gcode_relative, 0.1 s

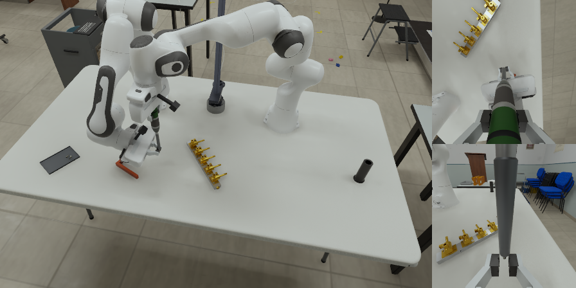R 500 -151 154, 0 98 -21, 100 0 0, 12. L 501 -141 350, 0 0 -100, 98 -21 0, 31. Camera 1295 226 1075, -69 -12 -72, -19 98 2

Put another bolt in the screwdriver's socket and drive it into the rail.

T1 G91 G1 X0.0 Y-2.7 Z0.0
T2 G91 G1 X0.0 Y0.0 Z0.0 A0.0 B0.0 C0.0 S0.3
